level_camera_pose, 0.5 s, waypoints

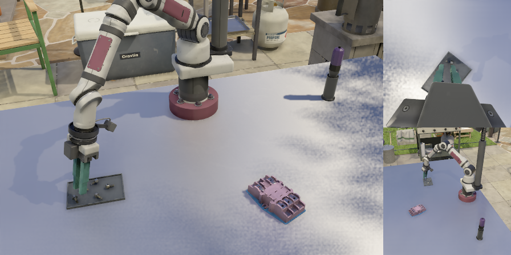R -290 695 693, -19 96 -19, -71 0 71, 17. Camera 744, -1 59 80, 100 1 0
R428674423481596481429500571017

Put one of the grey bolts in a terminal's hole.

R435673437493599508442490581017
